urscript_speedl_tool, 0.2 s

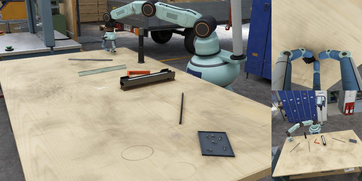R -193 474 2162, -1 100 0, -49 -1 87, 20, tips 0 -20 133, 12 7 130, -18 10 133. Base. Camera 489, 0 34 94, 100 1 0

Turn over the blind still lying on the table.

speedl(in_tool([0.000, 0.000, 0.000, 0.00, 0.00, 0.00]), a=5)
rq_move(246)
set_thumb([0.000, 0.000, 0.000])
set_index([0.000, 0.000, 0.000])
set_middle([0.000, 0.000, 0.000])
set_base([0.000, 0.000, 0.00])
